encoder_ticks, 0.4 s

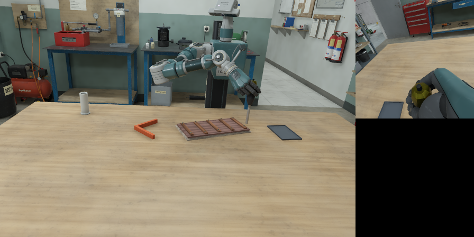R joints 74 39 -64 113 60 -57 93, 551 67 193, -2 76 -65, 100 -1 -5, 0, tips 15 40 121, 24 48 123, 6 50 123, -10 44 55, -22 42 51. Torso joints 539. Base. Camera 1684 -306 527, -92 2 -38, 1 100 4
2893,2493,1317,3336,2730,1395,3103,0,15,40,121,24,48,123,6,50,123,-10,44,55,-22,42,51,539,0,0,2048

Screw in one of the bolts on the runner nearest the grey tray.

2894,2508,1324,3369,2730,1380,3119,0,15,70,106,20,39,119,4,34,112,-10,42,57,-21,41,51,539,0,0,2048
